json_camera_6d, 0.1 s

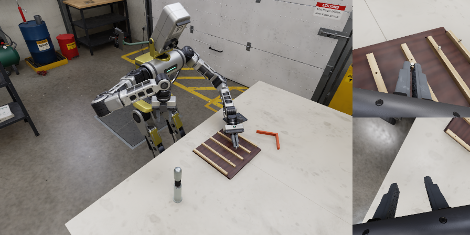R -59 6 1104, 0 77 63, 100 1 -1, 44. L 349 164 1307, 9 97 -23, -99 7 -11, 6. Base. Camera 1011, 0 -77 -63
{"right": {"position": [-0.059, 0.006, 1.104], "rotation": [0.012, -0.634, 0.773, 1.000, 0.010, -0.007], "gripper": 0.044}, "left": {"position": [0.349, 0.164, 1.307], "rotation": [0.091, -0.240, -0.967, -0.991, 0.070, -0.110], "gripper": 0.006}, "base": [0.000, 0.000, 0.000]}

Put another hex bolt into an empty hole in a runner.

{"right": {"position": [-0.058, 0.006, 1.104], "rotation": [0.012, -0.635, 0.773, 1.000, 0.010, -0.007], "gripper": 0.044}, "left": {"position": [0.350, 0.178, 1.295], "rotation": [0.091, -0.240, -0.967, -0.991, 0.070, -0.110], "gripper": 0.000}, "base": [0.000, 0.000, 0.000]}
